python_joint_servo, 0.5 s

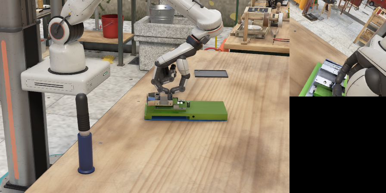R joints 10 39 81 -58 114 131, 558 -202 828, 3 -19 -98, -98 -19 1, 0, tips 25 54 154, 27 77 156, 9 64 89, -14 61 80, -31 60 72. Torso joints 412. Base. Camera 956 -1794 1415, -28 90 -34, 96 29 0
arm.servo_j([0.174, 0.678, 1.420, -1.017, 1.988, 2.279])
arm.gripper.move(0.000)
arm.move_thumb(0.025, 0.054, 0.154)
arm.move_index(0.027, 0.077, 0.156)
arm.move_middle(0.009, 0.064, 0.089)
arm.move_ring(-0.014, 0.061, 0.080)
arm.move_little(-0.031, 0.060, 0.072)
torso.move(0.412)
base.move(0.000, 0.000, 0.000)

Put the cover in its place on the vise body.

arm.servo_j([0.171, 0.653, 1.459, -1.012, 1.940, 2.270])
arm.move_thumb(0.026, 0.063, 0.150)
arm.move_index(0.028, 0.068, 0.151)
arm.move_ring(-0.014, 0.062, 0.079)
arm.move_little(-0.030, 0.059, 0.072)
